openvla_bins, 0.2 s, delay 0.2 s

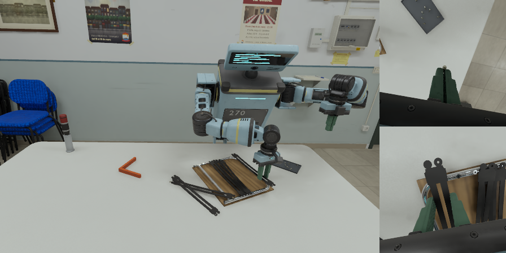R 335 227 999, -5 93 36, -91 11 -40, 27. L 645 7 1011, -2 92 38, 100 1 3, 2. Base. Camera 654, 2 -92 -38

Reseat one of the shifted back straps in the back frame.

128 128 129 128 128 128 40 128 128 128 128 128 128 0 128 128 128
